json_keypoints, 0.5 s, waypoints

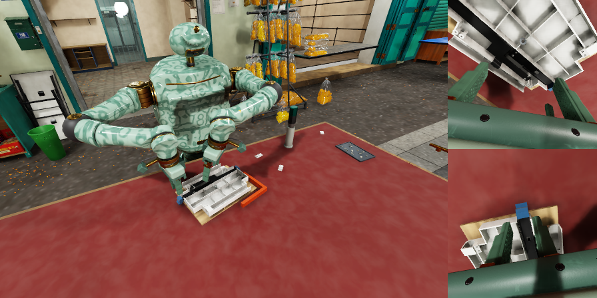R 511 -211 82, -1 3 -100, -97 -25 0, 29. L 508 -74 116, -18 -19 -97, 71 -70 0, 93. Base. Camera 1075 -251 598, -77 32 -55, 41 91 -5
{"right": {"points": [511.7, -214.6, 202.2, 534.7, -205.3, 82.2, 486.9, -217.6, 82.2]}, "left": {"points": [529.5, -51.3, 232.3, 548.4, -113.8, 116.7, 467.5, -34.4, 116.2]}, "base": [0.0, 0.0, 0.000]}

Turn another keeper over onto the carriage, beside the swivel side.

{"left": {"points": [527.7, 2.7, 225.0, 546.2, -51.7, 108.0, 474.2, 20.2, 107.4]}}
